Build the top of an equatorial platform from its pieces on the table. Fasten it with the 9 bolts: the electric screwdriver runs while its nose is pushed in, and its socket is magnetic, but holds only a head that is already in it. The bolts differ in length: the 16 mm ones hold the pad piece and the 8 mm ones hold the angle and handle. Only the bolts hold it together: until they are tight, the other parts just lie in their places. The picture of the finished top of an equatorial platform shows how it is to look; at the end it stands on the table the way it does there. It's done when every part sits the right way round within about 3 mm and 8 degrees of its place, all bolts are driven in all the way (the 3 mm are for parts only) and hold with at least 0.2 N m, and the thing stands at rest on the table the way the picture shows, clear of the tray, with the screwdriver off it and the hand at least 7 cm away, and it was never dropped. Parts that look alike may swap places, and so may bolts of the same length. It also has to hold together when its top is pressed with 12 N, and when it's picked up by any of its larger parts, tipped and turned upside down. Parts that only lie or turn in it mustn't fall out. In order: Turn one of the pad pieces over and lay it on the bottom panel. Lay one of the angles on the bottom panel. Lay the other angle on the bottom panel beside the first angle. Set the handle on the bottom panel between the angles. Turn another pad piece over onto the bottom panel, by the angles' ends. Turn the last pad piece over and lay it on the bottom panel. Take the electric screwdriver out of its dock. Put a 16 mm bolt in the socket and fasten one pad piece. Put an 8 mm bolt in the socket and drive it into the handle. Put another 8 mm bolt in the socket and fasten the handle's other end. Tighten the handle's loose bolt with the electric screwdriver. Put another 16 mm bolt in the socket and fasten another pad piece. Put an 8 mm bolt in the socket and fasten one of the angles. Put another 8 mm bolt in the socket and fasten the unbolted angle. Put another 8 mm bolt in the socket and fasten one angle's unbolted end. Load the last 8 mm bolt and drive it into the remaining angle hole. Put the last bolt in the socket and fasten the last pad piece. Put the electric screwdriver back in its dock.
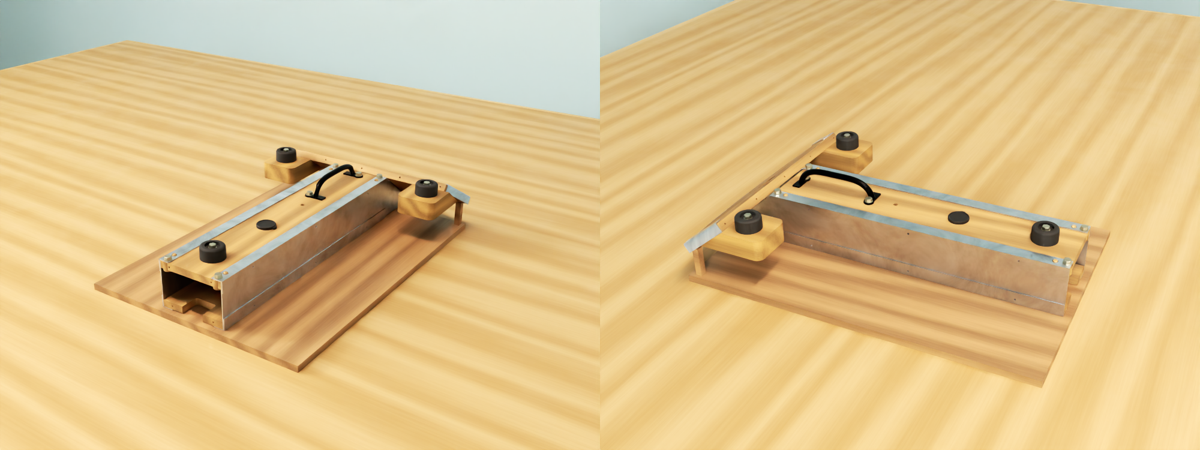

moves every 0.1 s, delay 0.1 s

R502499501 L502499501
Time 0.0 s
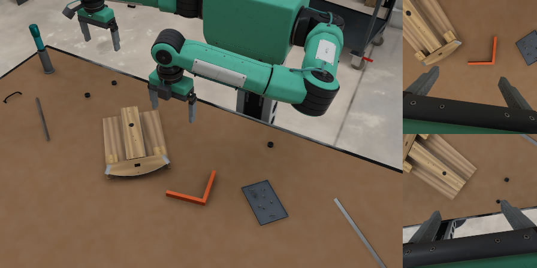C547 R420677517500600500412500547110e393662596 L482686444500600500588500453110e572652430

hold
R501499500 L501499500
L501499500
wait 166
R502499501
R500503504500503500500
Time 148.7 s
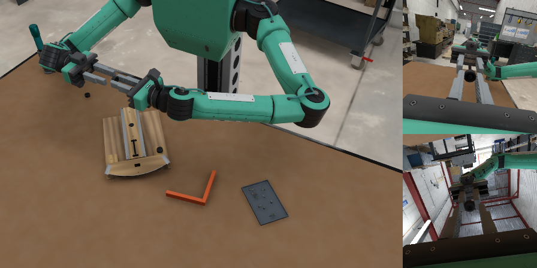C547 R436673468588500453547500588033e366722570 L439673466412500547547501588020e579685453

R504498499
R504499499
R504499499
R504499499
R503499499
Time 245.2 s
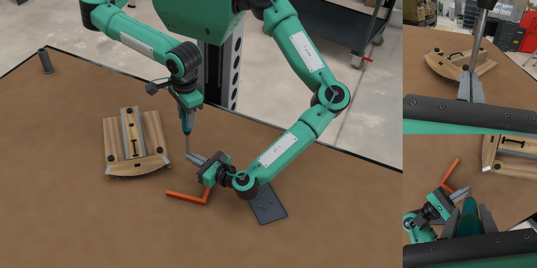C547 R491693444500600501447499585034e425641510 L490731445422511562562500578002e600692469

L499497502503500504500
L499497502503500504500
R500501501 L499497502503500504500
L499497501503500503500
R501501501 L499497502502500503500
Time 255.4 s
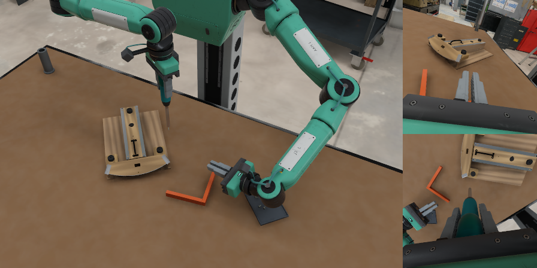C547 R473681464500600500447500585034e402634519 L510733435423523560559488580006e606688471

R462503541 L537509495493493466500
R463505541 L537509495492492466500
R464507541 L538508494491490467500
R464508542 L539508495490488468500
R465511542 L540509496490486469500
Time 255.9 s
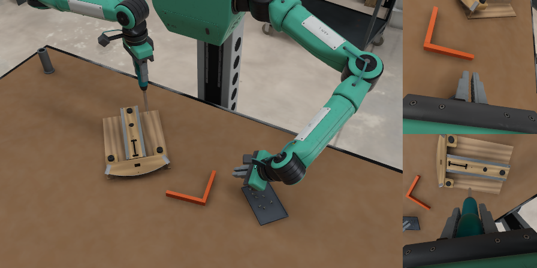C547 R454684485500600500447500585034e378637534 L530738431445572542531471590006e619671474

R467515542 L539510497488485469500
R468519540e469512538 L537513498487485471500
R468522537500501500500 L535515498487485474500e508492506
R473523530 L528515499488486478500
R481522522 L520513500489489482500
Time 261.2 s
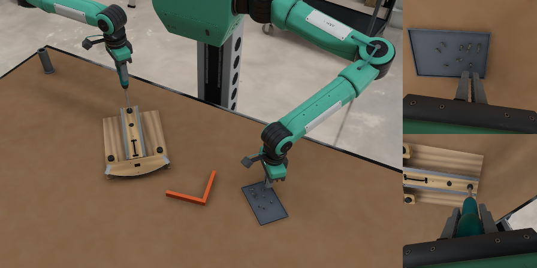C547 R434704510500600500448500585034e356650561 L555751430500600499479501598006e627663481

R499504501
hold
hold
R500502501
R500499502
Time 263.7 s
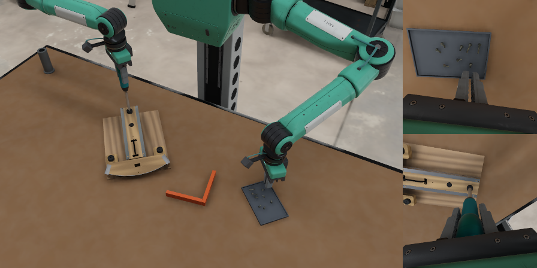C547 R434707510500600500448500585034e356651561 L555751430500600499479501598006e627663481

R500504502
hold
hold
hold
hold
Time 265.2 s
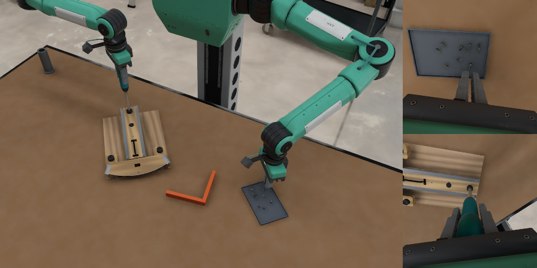C547 R434707510500600501448499585034e356652560 L555751430500600499479501598006e627663480

R500502502
hold
R499503501
hold
R500502501
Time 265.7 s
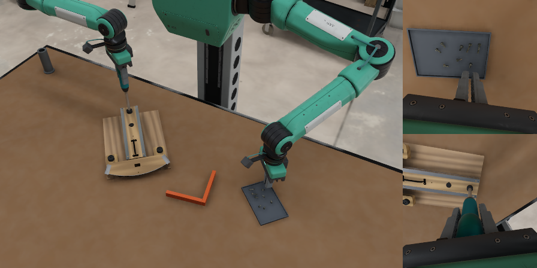C547 R434708510500600501447499585034e356652561 L555751430500600499479501598006e627663481

hold
hold
hold
hold
hold
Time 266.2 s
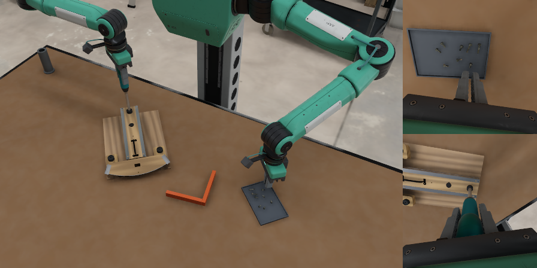C547 R434708510500600501448499585034e356652560 L555751430500600499479501598006e627663481

hold
R499502502
R498503503
hold
hold
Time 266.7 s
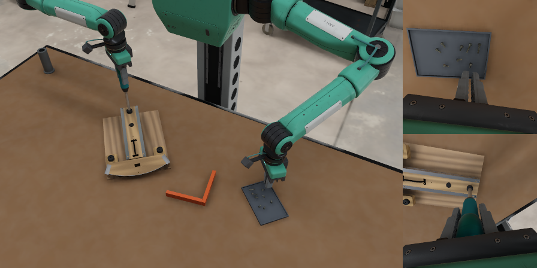C547 R433708510501600500447500585034e356652561 L555751430500600499479501598006e627663481

hold
hold
R500503502
hold
R499503502
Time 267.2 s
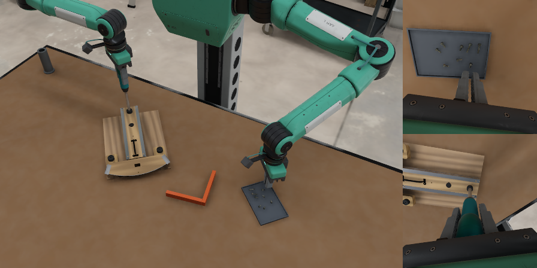C547 R433708510500600500448500585034e355652561 L555751430500600499479501598006e627663481

hold
hold
hold
hold
R499503501
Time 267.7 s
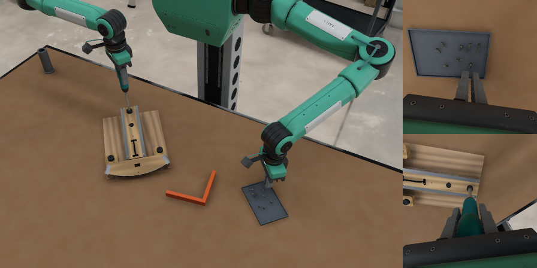C547 R433708510501600500447500585034e355652561 L555751430500600499479501598006e627663481

hold
hold
R500503502
hold
hold
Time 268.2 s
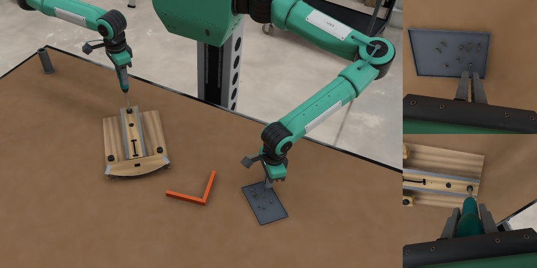C547 R433708510500600500448500585034e355653561 L555751430500600499479501598006e627663481

hold
hold
hold
R499503502
hold
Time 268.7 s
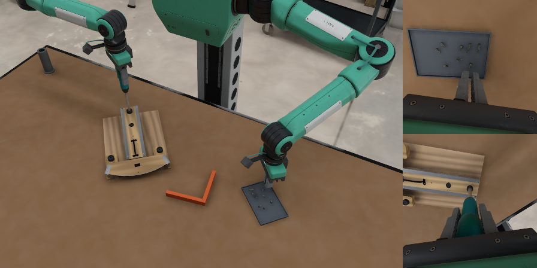C547 R433709510500600500448500585034e355653561 L555751430500600499479501598006e627663481

hold
hold
hold
hold
R499503502
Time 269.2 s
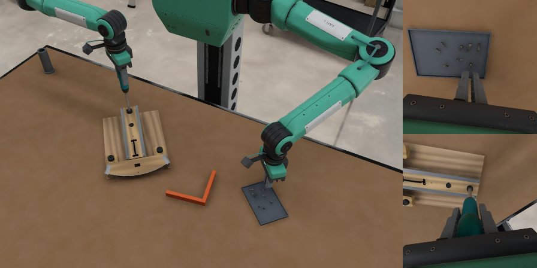C547 R433709510501600500447500585034e355653561 L555751430500600499479501598006e627663481

hold
hold
hold
hold
R499503501
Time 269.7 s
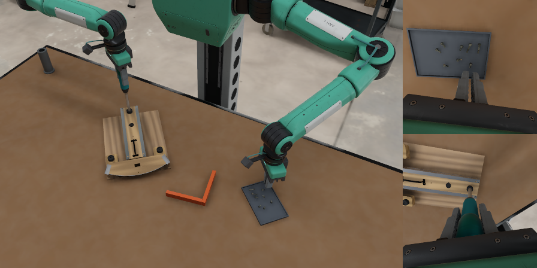C547 R433709510501600500447500585034e355653562 L555751430500600499479501598006e627663481

hold
R500503502
hold
hold
R499502501
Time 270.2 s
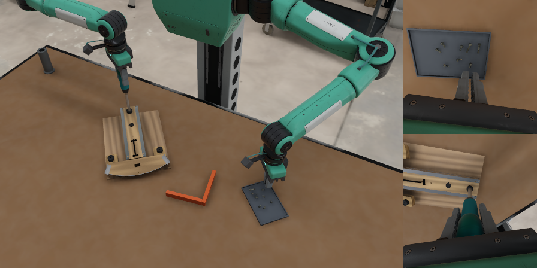C547 R433709510500600500447500585034e355653561 L555751430500600499479501598006e627663481

hold
hold
hold
hold
R499502502
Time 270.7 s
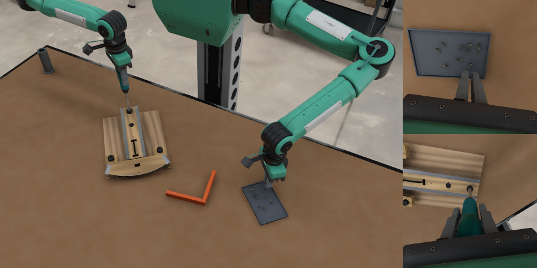C547 R433709510501600500447500585034e355653561 L555751430500600499479501598006e627663481

R499501502
R499500502
R500499502
R498499504498500499500
R495500510494500496500
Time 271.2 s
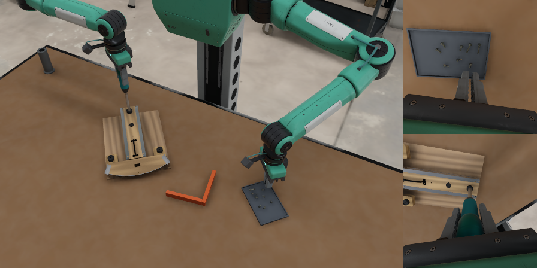C547 R433708510501600499447501585034e355653562 L555751430500600499479501598006e627663481

R492502515489500493500
R490503519486500491500
R490503519486500491500
R491504517487500492500
R493504513490500494500
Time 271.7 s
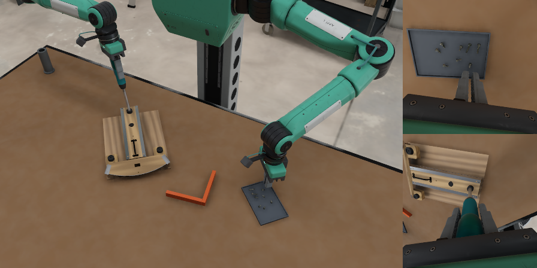C547 R429709518514596477449527582034e347657583 L555751430500600499479501598006e627663481

R496500508495500496500
R499495504
R499490503
R499489503
R499493503
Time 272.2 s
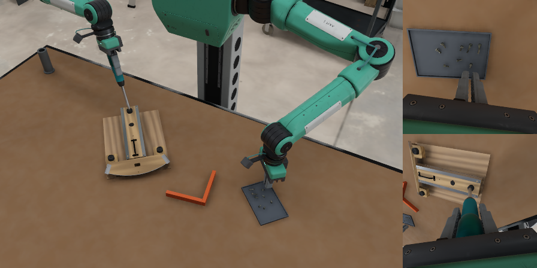C547 R427708521519594471451534580034e345659595 L555751430500600499479501598006e627663481

hold
hold
hold
hold
hold
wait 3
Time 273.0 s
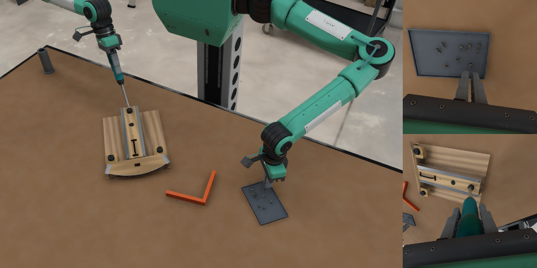C547 R427707521519594471451534580034e345658596 L555751430500600499479501598006e627663481

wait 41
L500501501500501500500
L500504500
L500505500500502500500
L500505501
L499504501500501500500
L499504501500501500500
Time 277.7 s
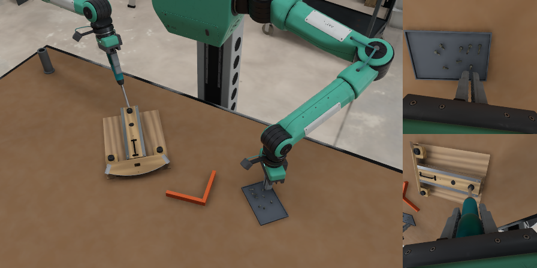C547 R427707521519594471451534580034e345658596 L555753429500600499481501598006e626664480

L500504501
L501505502
L501504501
L500503501
L500503501
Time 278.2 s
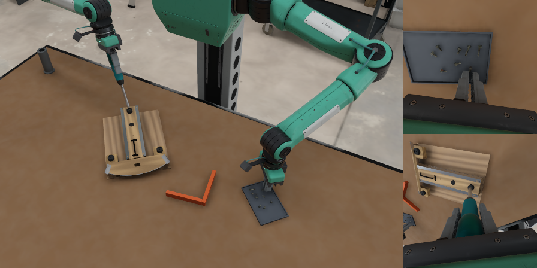C547 R427707521519594471451534580034e345658596 L555756430500600500482500598006e626665479

L500503501
L500502501
L500501501
L500499501
hold
hold
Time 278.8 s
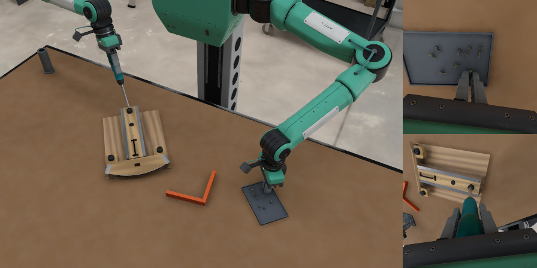C547 R427707521519594471451534580034e345658596 L555758430500600500482500598006e625665479

hold
hold
hold
L500499501500500500497
hold
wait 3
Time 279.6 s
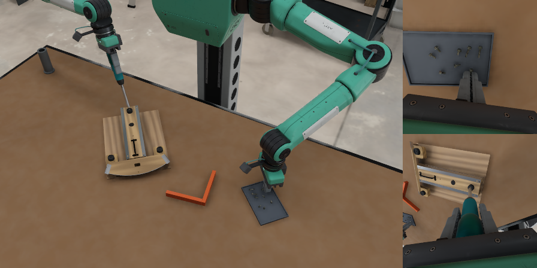C547 R427707521519594471451534580034e345658596 L555758430500600500482500598002e625665479

hold
hold
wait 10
R502498499 L500496501
R506496494501500500500 L500491501
R511494486501500501500 L499483500
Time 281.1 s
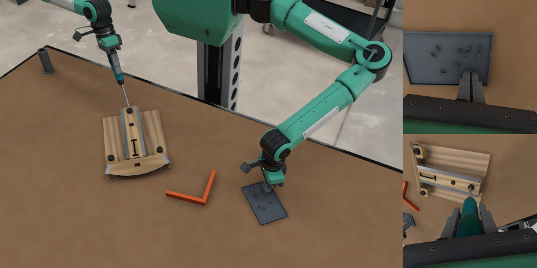C547 R427707521519594471451534580034e345658595 L555757430500600500482500598002e625665479

R517492478502500502500 L495476497
R523489471503500502500 L486472496501502502500
R526486466503500502500 L474473497503504505500
R528484464503500502500e523487441 L464477501506508509500
R529485463503500502500 L458482506510511515500
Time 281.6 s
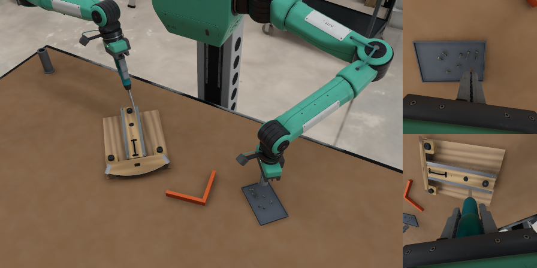C547 R438702505515596477450528582034e353654565 L547744428495600503486497599002e623663477

R529485463503500502500 L455487510512514520500
R529485464504500503500 L453490513513517525500
R530483463504500503500 L451490514513518529500
R529482463503500502500 L452491514512517531500
R529482463503500502500 L453491514510516532500
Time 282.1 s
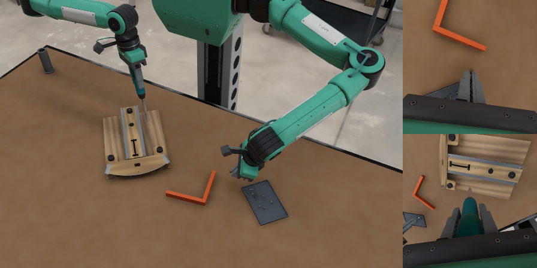C547 R453695487511598484449519584034e367649543 L525739433464589528518477596002e617667472

R530482462503500502500 L454490516508515533500
R532484462503500502500 L457489516507513533500
R532485463503499502500 L460489515506510533500e480528494
R531485464503500502500e548487472 L465489514505508530500
R529484465503500502500 L471490513503506525500
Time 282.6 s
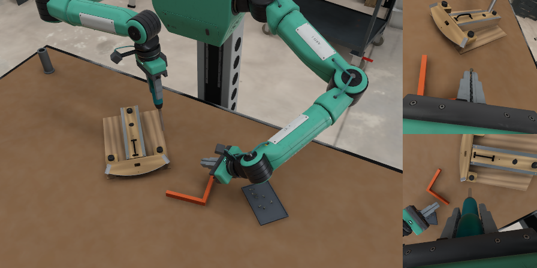C547 R469687466507599491447511584034e390643524 L501734440432550553554486583002e608680469

R528485465503500503500 L478491510502503519500
R528489466503500503500 L485492507502502513500
R527495471502500502500 L492495505501501507500
R523502477501500501500 L497497503500500503500
R514507486501500501500
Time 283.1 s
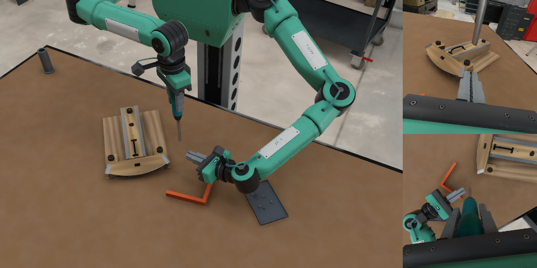C547 R487682446502600499447502585034e422638512 L491730444423524560562501579002e602690468

R506509496501500501500 L499499502
R501507501
hold
hold
hold
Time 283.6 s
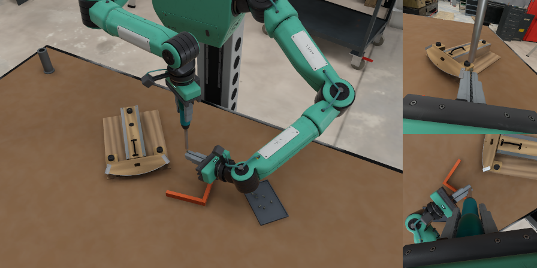C547 R490686443501600500447500585034e425640511 L490730444423524559561501579002e602690468

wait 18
R499499502
R500501503
R500503504
R500503505
R500503504
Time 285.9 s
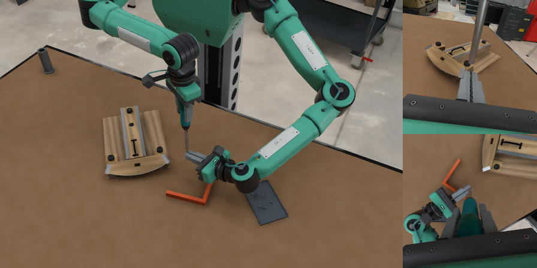C547 R490687443501600500447500585034e425640511 L490730444423524559561501579002e602690468

R500503503
R500503502 L500498501
R500503502
R499502502
R499500501
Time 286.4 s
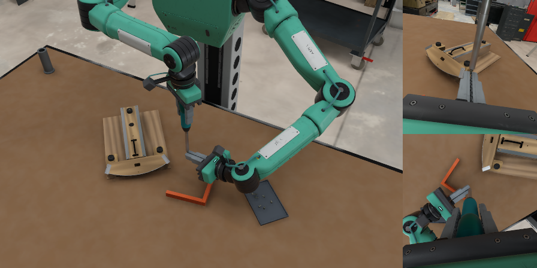C547 R490690444501600500447500585034e424642511 L491730444423524559561501579002e602690468

R499500501
R500500502
R500498502
hold
hold
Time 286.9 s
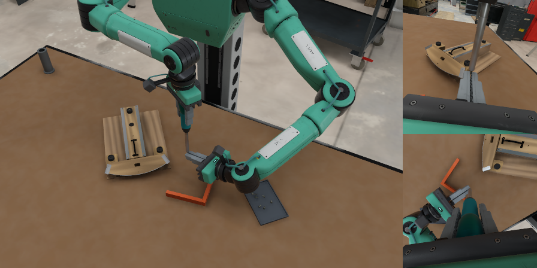C547 R490691444501600500447500585034e424642511 L491730444423524559561501579002e602690468

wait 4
R499499502
R500501502
R499503502
R499504502
R499504501
R499503501
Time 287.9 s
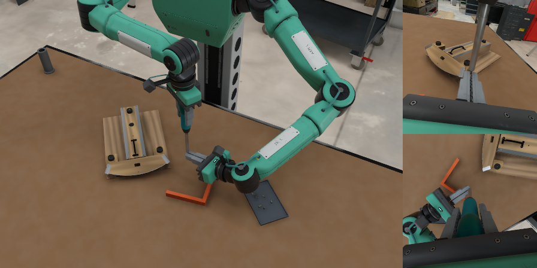C547 R490691444501600500447500585034e424642511 L491731444423525559561501579002e602690468

R499503502
hold
R499502502 L500497501502500502507
R500503502 L500497501504500505500
R499503502 L499497501505500507500
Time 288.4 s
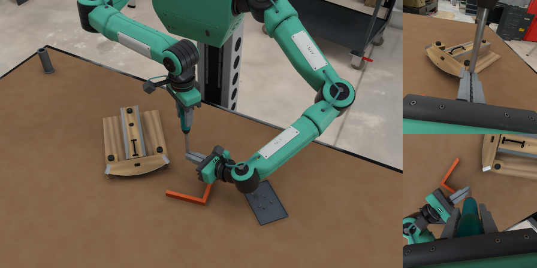C547 R490692444501600500447500585034e424643511 L491731444423524560561501579002e602690468

L499497501505500507500
L499497502505500507500
L499497502505499507500
L499497502505500507500
R500500501 L499497502506500507500
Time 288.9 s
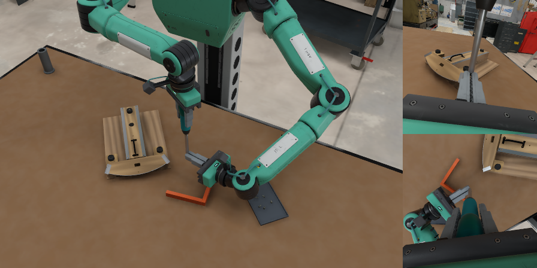C547 R490693444501600500447501585034e424643511 L490730444421509561561501579002e600695470

L499497502504500506500
R500500502 L500497502502500503500
R500500503
hold
L499498502
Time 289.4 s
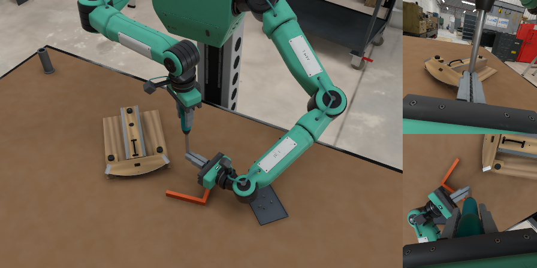C547 R490692444501600500447500585034e424643510 L490730445421500561561501579002e599698471

R499499502
R499498502
R499497502
R500497502
R500497502
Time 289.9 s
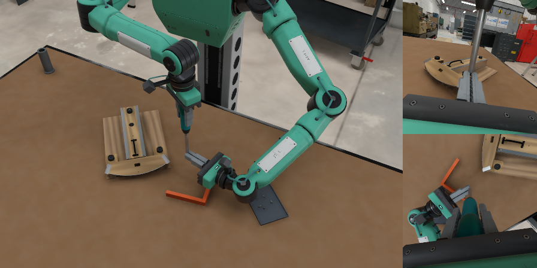C547 R490692444501600500447500585034e424643511 L490730445421500561561501579002e599698471

hold
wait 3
R500499502
hold
R500499501
hold
